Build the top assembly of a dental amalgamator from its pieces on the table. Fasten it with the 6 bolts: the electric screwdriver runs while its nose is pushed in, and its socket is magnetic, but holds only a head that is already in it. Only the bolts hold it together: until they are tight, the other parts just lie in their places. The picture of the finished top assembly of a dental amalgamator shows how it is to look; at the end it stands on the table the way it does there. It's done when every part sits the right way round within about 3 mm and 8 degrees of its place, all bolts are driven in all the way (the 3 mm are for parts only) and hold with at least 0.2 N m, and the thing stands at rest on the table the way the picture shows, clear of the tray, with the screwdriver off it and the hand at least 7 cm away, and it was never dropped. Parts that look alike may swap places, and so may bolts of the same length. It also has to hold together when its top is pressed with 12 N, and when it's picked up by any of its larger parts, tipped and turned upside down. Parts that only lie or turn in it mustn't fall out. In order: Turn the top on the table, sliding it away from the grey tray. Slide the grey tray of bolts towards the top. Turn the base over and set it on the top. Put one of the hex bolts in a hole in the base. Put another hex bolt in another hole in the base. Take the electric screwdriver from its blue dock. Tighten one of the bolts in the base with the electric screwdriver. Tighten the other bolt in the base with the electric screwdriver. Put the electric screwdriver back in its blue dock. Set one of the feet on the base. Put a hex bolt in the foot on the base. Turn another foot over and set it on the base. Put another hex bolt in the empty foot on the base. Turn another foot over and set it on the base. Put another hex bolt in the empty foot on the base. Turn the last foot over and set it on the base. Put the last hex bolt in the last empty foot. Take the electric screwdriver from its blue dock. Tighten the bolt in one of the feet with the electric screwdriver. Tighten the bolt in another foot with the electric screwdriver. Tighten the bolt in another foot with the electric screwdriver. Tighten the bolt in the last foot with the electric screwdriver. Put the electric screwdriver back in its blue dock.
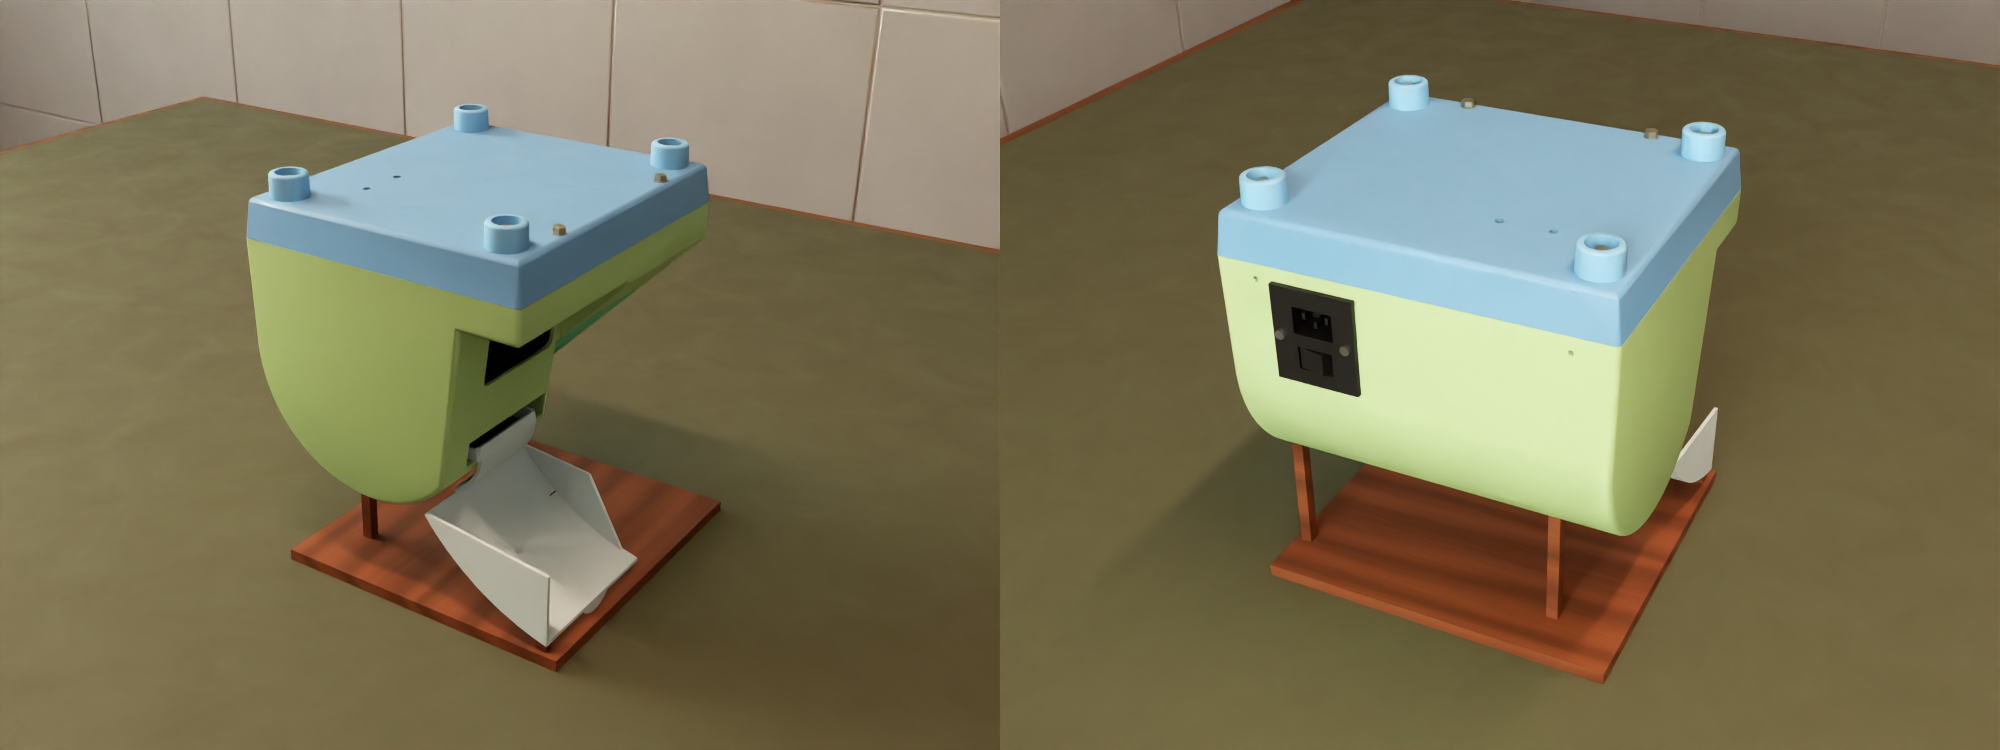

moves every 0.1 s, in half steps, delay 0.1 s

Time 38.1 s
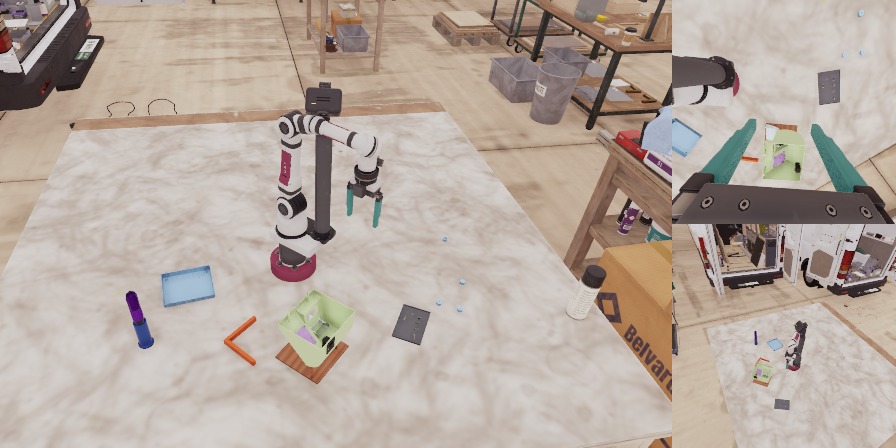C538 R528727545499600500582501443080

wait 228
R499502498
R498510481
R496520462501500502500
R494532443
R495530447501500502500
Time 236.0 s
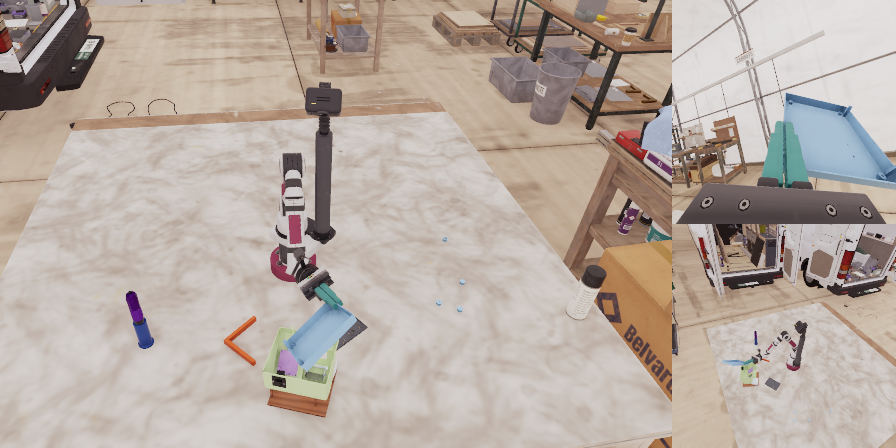C538 R512716450547469417423531445001

R613516525499466516500
R611520531499466516500
R609524536499466516500
R608524538499466516500
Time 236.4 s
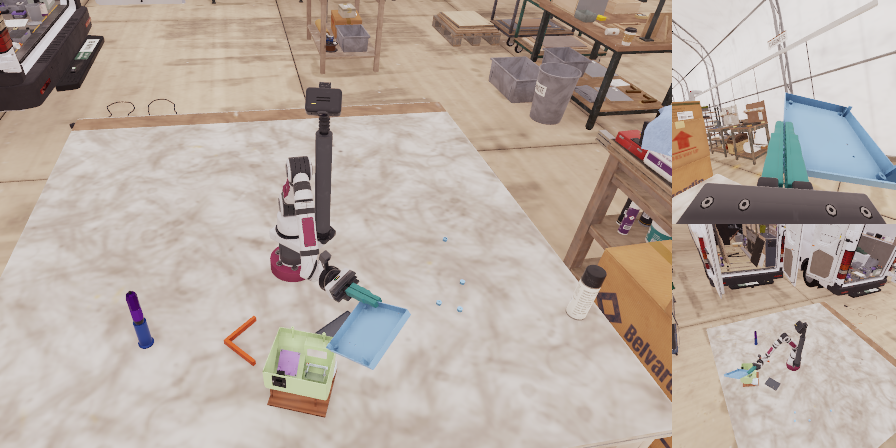C538 R536719456568475432435523427001

R610526542498466519500
R607532546496466520500
R603538547495468518500
R599542547493468519500
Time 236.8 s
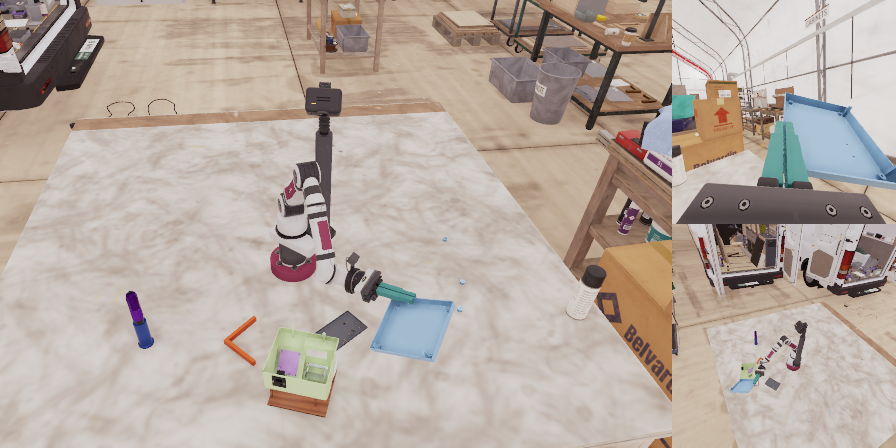C538 R560724465586483451453513413001

R594546551493466519500
R589550554493466519500
R585556556491468519500
R580560558490468518500
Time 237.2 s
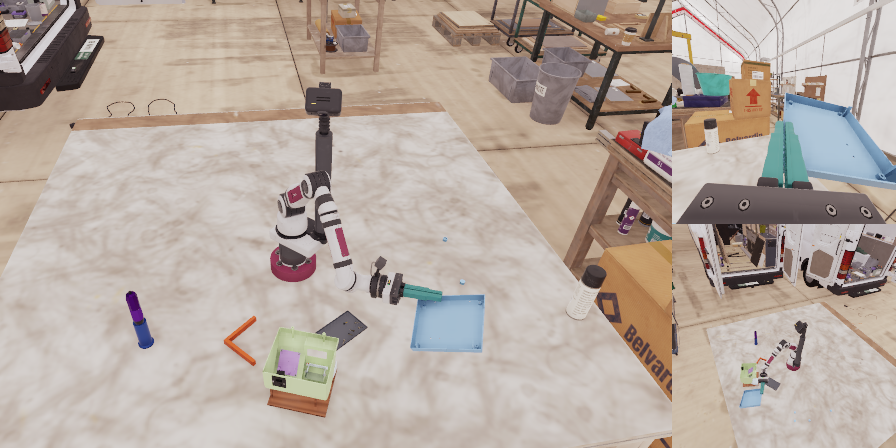C538 R580734476596493474474504403001

R573566559490468518500
R569572559489468518500
R564576559489468518500
R559580561490470518500
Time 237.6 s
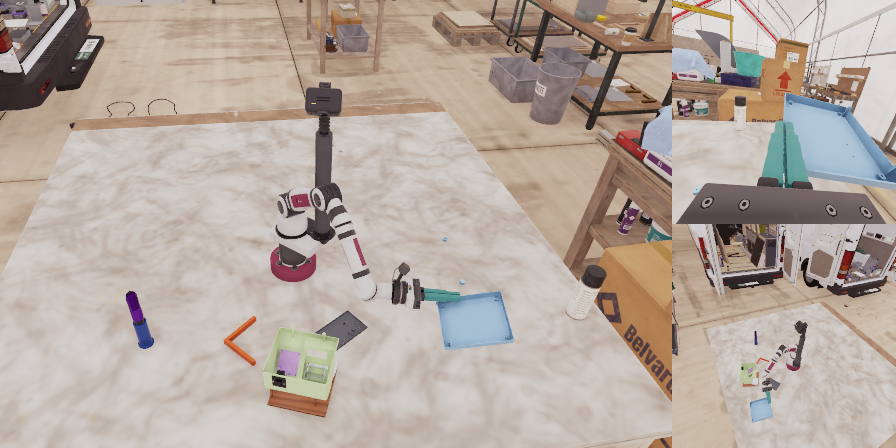C538 R596748488600505498498494400001

R553584562490470516500
R547590560490470516500
R541594556490472516500
R534596555491474513500
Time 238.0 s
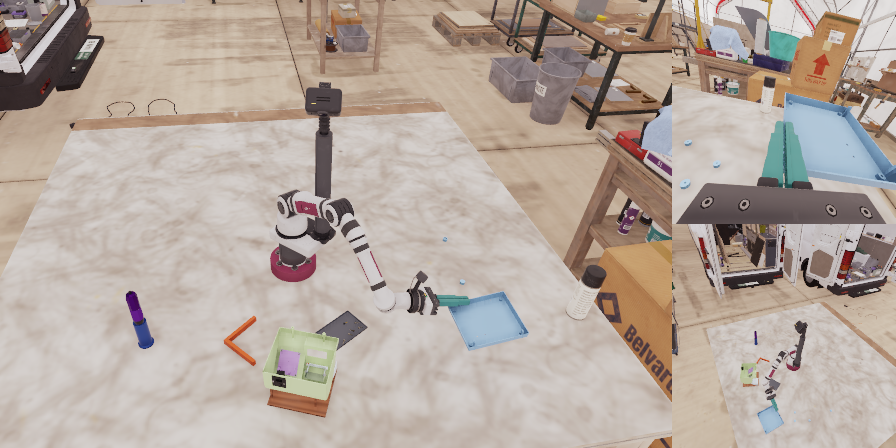C538 R607765501597517519522487403001

R524598553492474512500
R513602547496476511500
R505604540498480510500
R500596533499484507500
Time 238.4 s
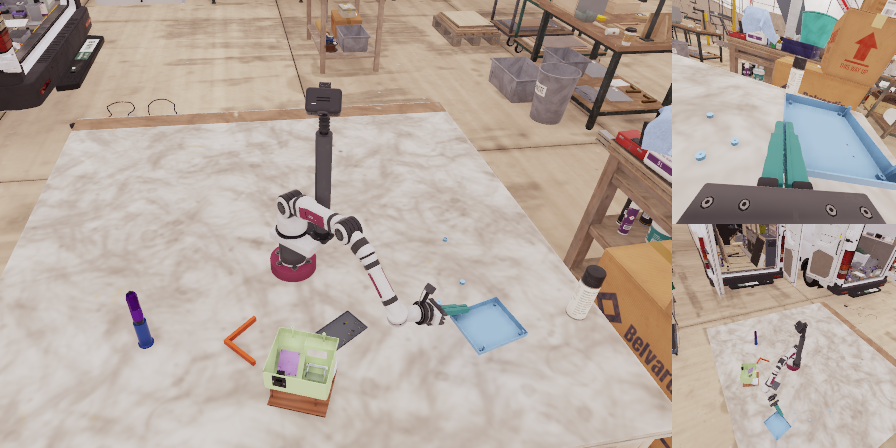C538 R611786512590526536541486410001

R495584528499486507500
R493568523500490504500
R493554519501494502500
R495540513501496502500
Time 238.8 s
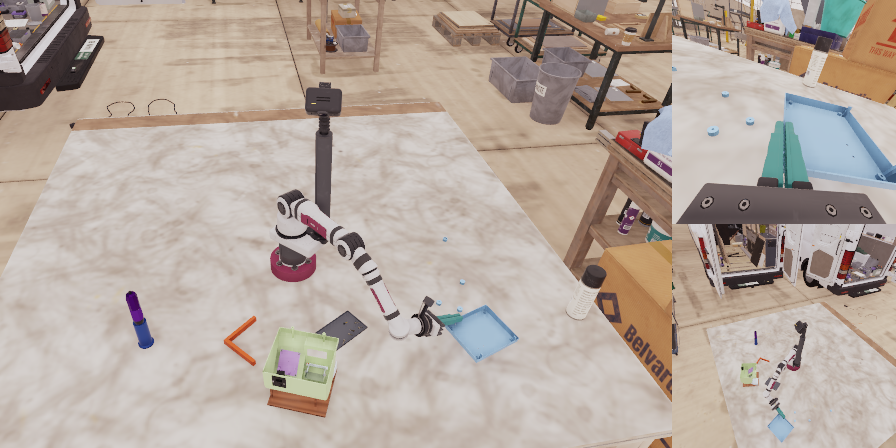C538 R611803518585529545550488414001

R497526508
hold
hold
R500500500
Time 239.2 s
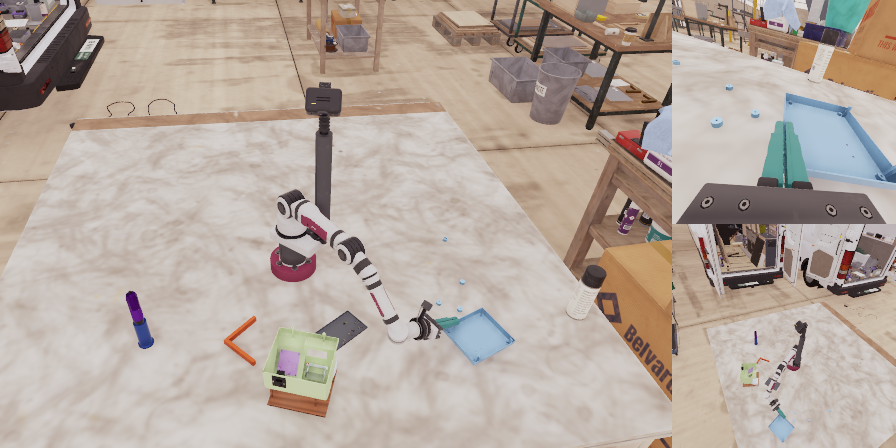C538 R610808519584530546551488415001

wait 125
R500502500497498499500
R501506502494496496500
R500516504
R501526506
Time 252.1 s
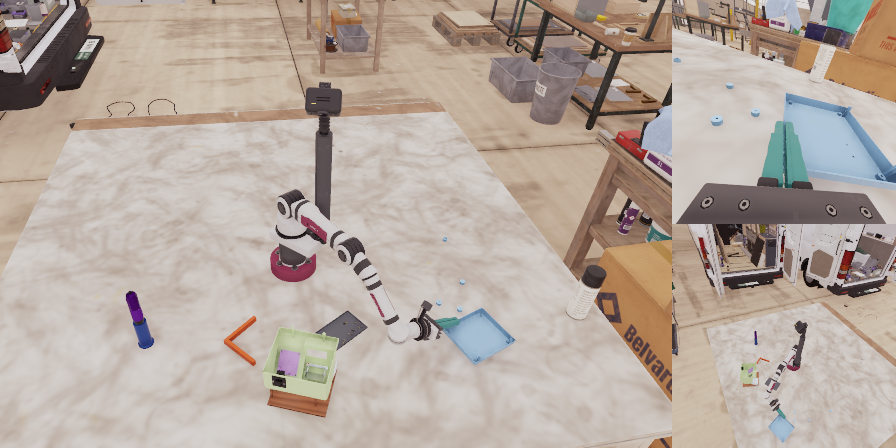C538 R610809519583530546552486416001

R497530508500498500500
R495526509499496498500
R491518513499494498500
R490508516500492500500
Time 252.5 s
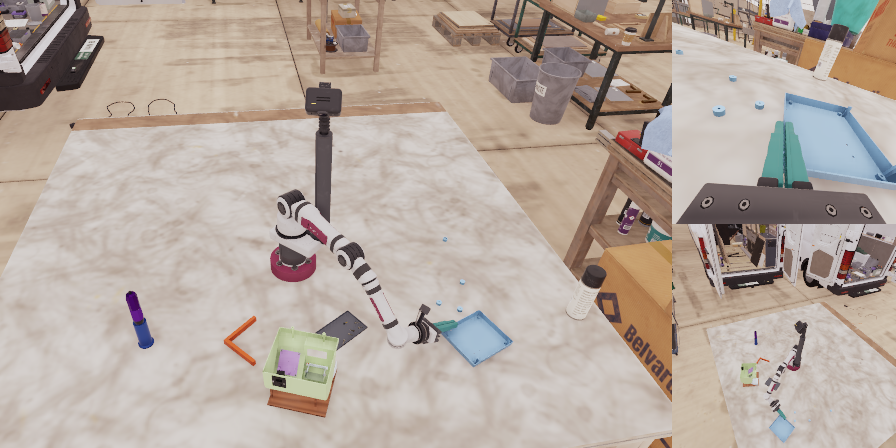C538 R609814521583530548553485417001

R486504517500490500500
R485502520500488500500
R486500522500488500500
R484500523500488500500
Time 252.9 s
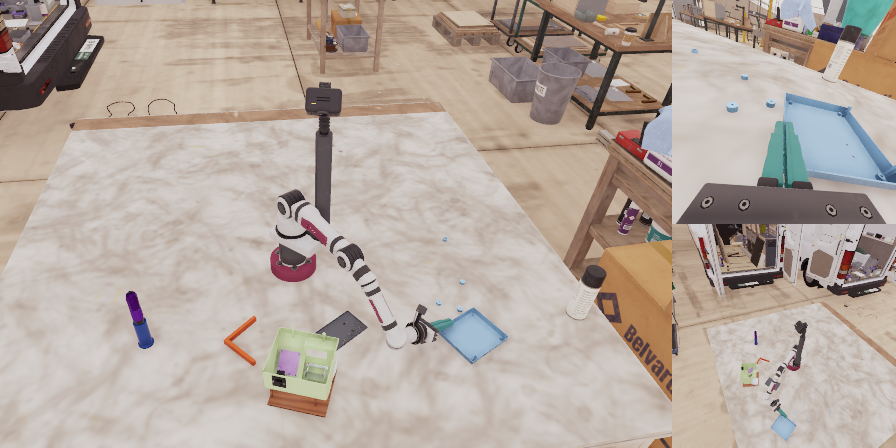C538 R607816525579530553559485421001

R482500524500488500500
R480502524500486500500
R479500525500486500500
R479498525500486500500
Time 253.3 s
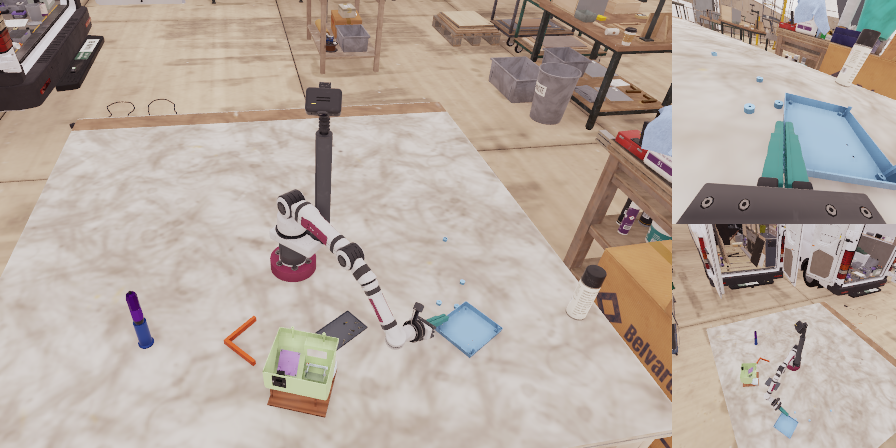C538 R603816530574530560566485426001

R478498523500484500500
R476500524500484500500
R474498525500484500500
R474498525500484500500
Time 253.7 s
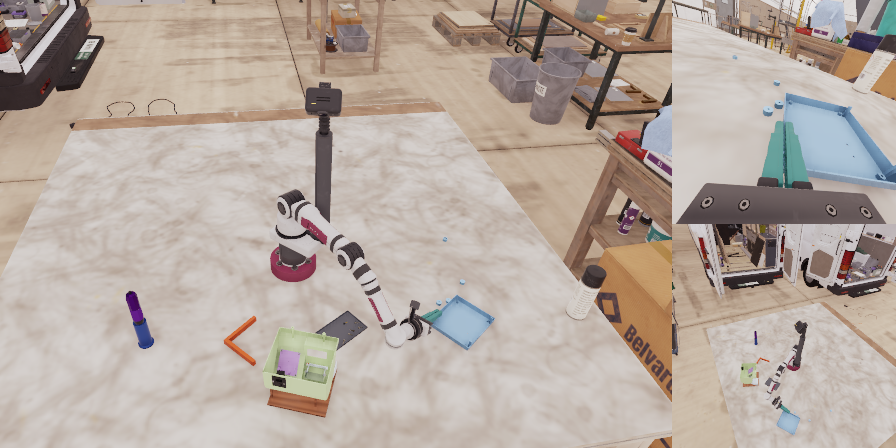C538 R598816535567530568573485434001

R473498523500484500500
R471498524502482499500
R471500522501482497500
R470500520500484500500
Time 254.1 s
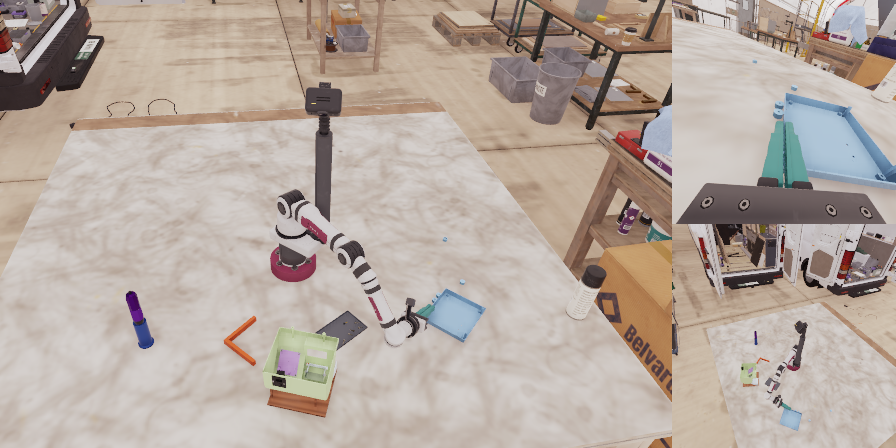C538 R592815540558530575581485443002

R470500520500484500500
R470500520500482500500
R471500518500484500500
R470498516500484500500
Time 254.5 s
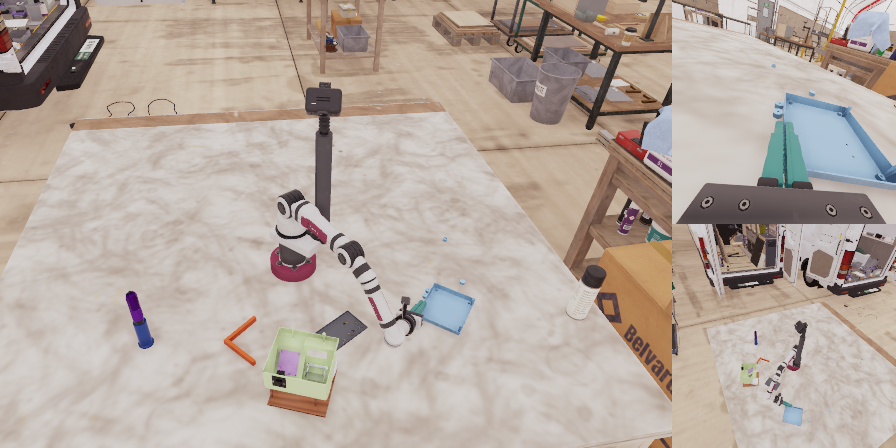C538 R586815545549530582587485453001

R470498516500482500500
R467500515500482500500
R469500514500484500500
R469500514500484500500
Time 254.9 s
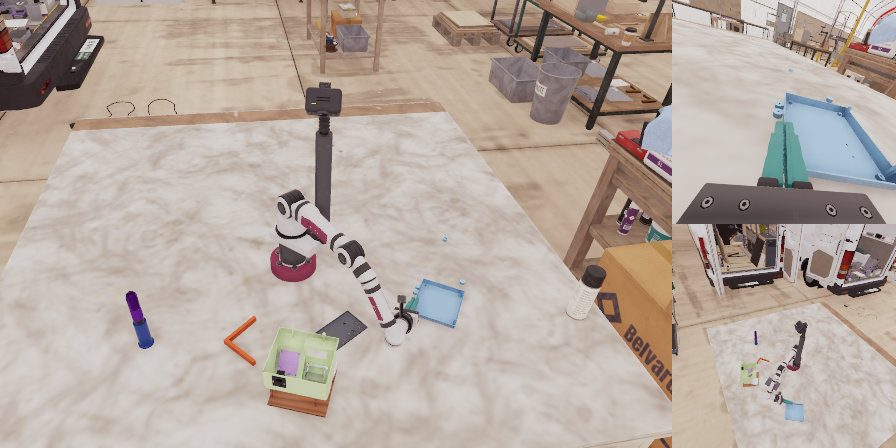C538 R579815548539530587592485464001

R469500514502482499500
R466500513502482499500
R465500510500482500500
R467498509500484500500
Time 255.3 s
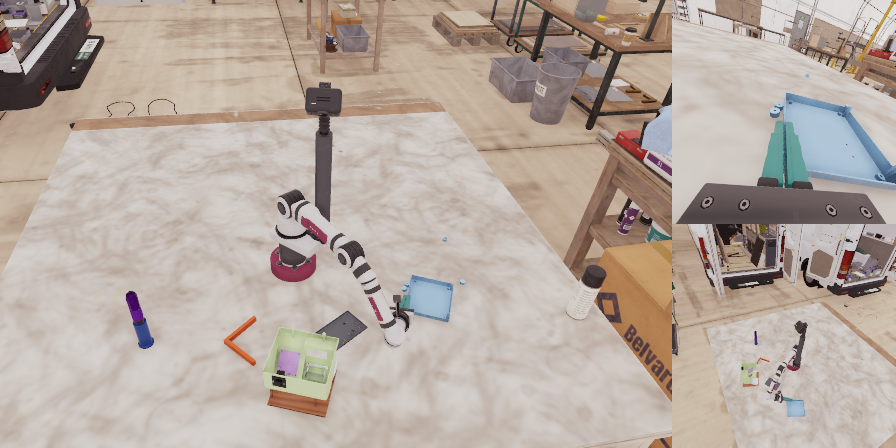C538 R572815551528529592596485476002

R468498506500484500500
R468498506500484500500
R465500505500484500500
R465500505500484500500
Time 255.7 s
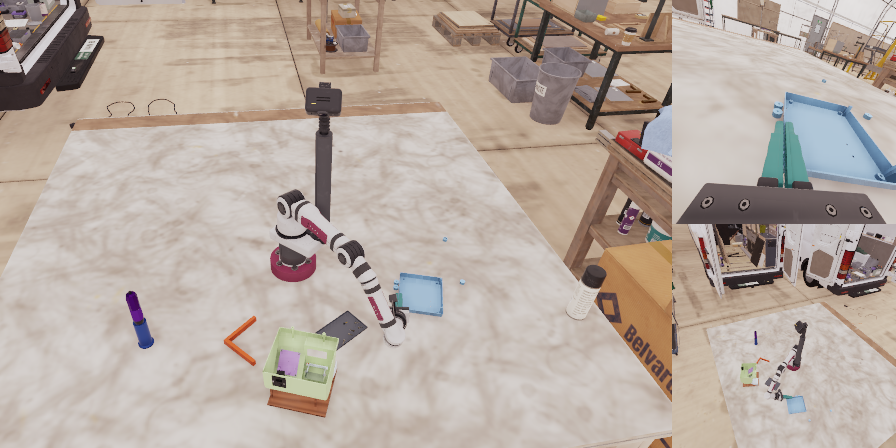C538 R565815553517530594598485487002

R466500502500482500500
R466502502500482500500
R466502502500484500500
R467502500500484500500
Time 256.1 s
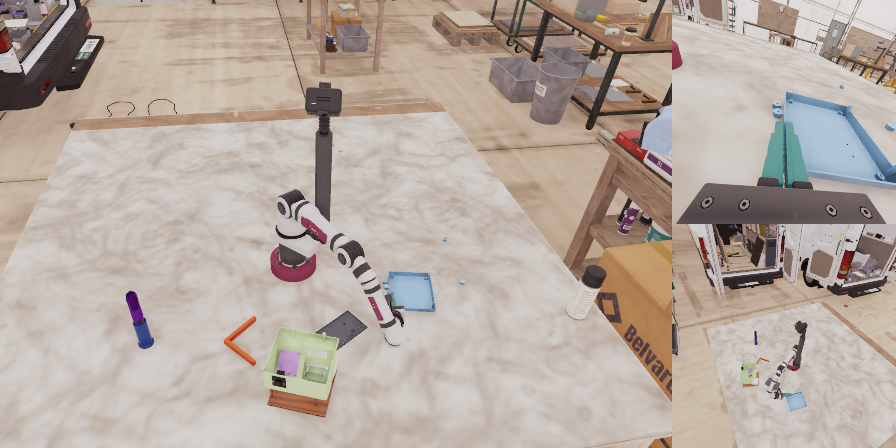C538 R558815553505530595599485500001

R466500498500482500500
R466500498500482500500
R471500498500486500500
R475500498502488499500
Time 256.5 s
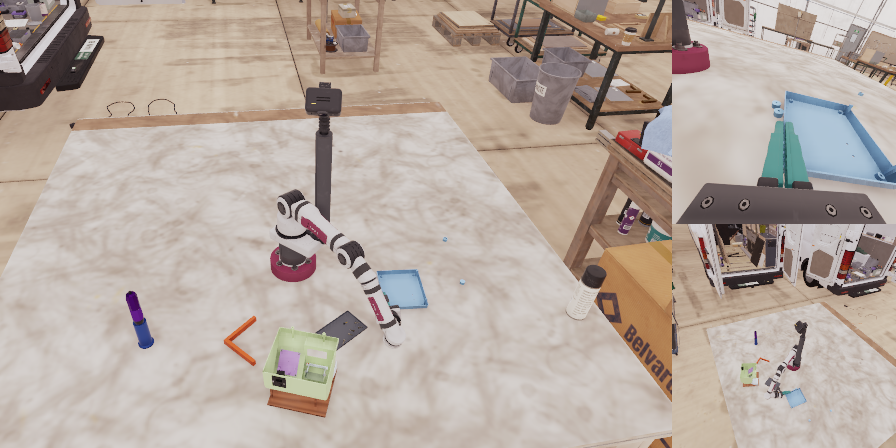C538 R550815553493530595598485512002

R477500497502490499500
R479500498500490500500
R487500500
hold
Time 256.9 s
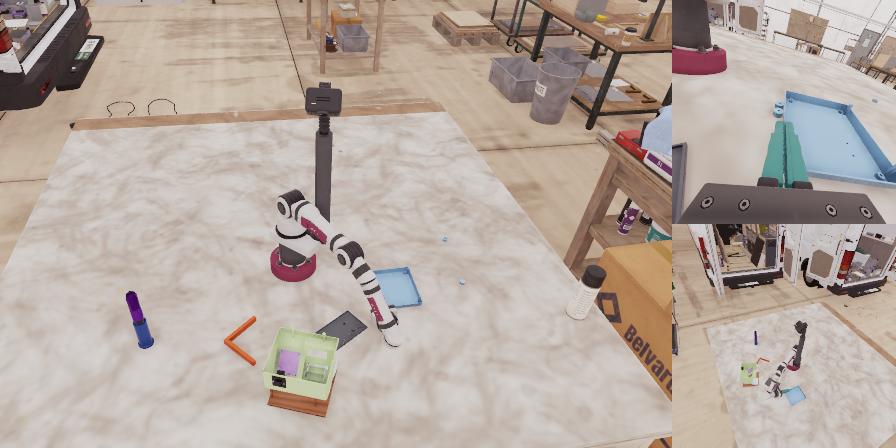C538 R545815552486529595597485519001

hold
hold
hold
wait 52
R504494500502502499500
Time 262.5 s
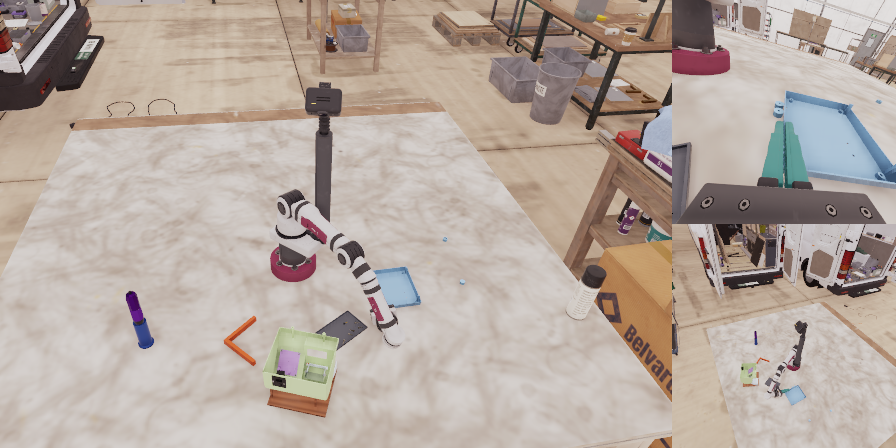C538 R545815552485530594597485520001

R512484501502508499500
R512474501500510500500
R506464499500508500500
R497458499502510499500
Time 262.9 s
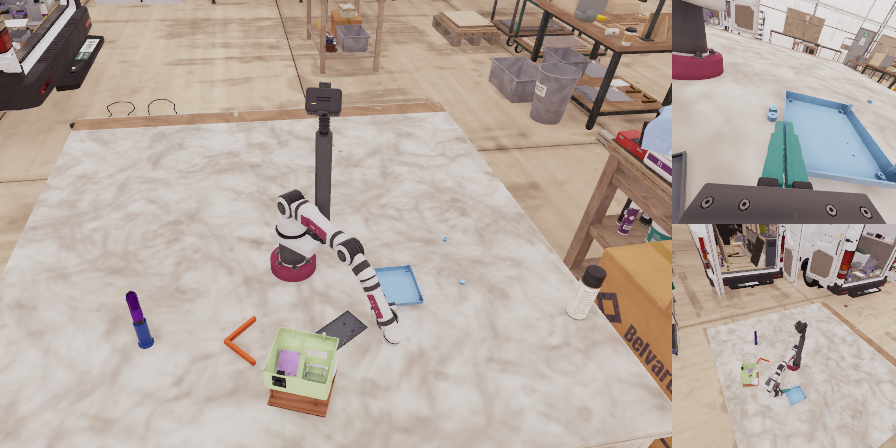C538 R547811553490530595598485515001

R488458503507516497500
R479462507511522495500
R470468512512530497500
R462476513512534497500
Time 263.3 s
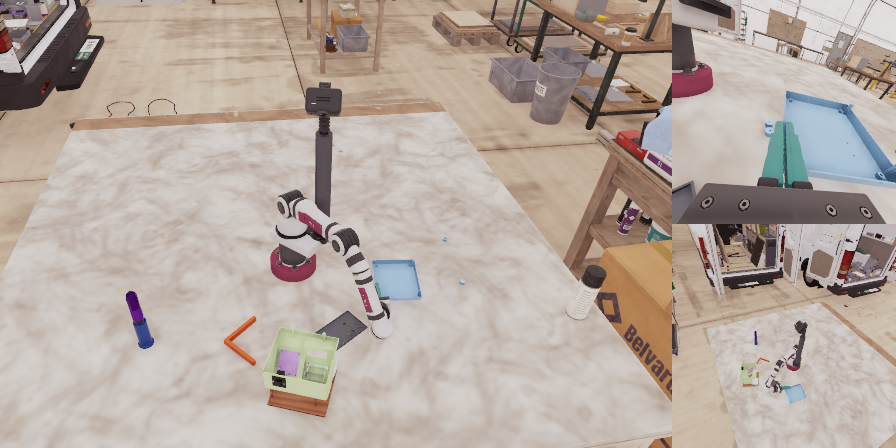C538 R544803554504525597598482500001

R456482514510534498500
R447486513508534498500
R440486514506536499500
R436486514507536501500
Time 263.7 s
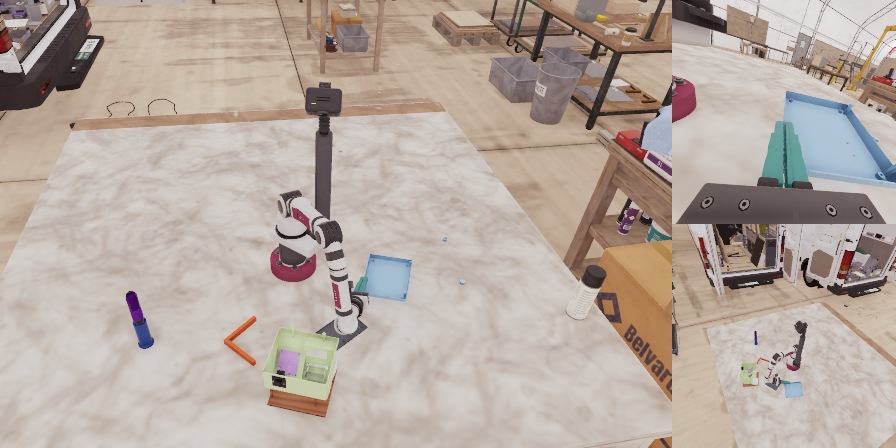C538 R533799557531519593594482473001

R430484515510534502500
R426482506512532503500
R424478493517530503500
R420478479519528502500
